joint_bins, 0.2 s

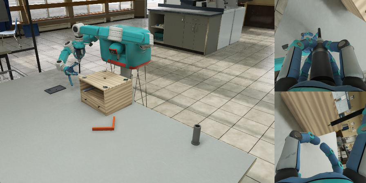R joints 41 56 -57 93 -24 48 150, 442 -131 906, 0 99 -15, 95 5 32, 4, tips 0 -9 111, 93 0 111, 0 8 110, -93 0 111. L joints 108 22 -76 77 -72 85 160, 437 -61 1066, 1 -11 -99, 13 99 -11, 22, tips 0 15 122, 17 0 122, 0 -20 122, -19 0 122. Torso joints 429. Base. Camera 1450 1383 1588, -68 -59 -43, -65 76 0

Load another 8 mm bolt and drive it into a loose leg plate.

130 138 135 131 111 136 94 19 128 128 128 128 128 128 128 128 128 128 128 128 127 130 133 132 126 134 72 15 128 128 128 128 128 128 128 128 128 128 128 128 128 128 128 128
